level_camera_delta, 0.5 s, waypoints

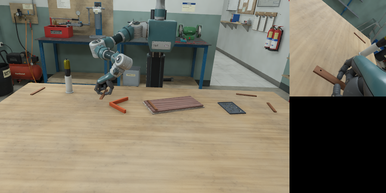R -207 471 1126, -2 100 0, -99 -2 11, 3, tips 18 34 106, 19 60 108, 6 45 63, -10 43 56, -22 42 51. Base. Camera 527, 2 38 92, 100 -4 0

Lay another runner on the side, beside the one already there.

R696497500501469500497t500505498i501495498m500499501r500500500l500500500 B500500500
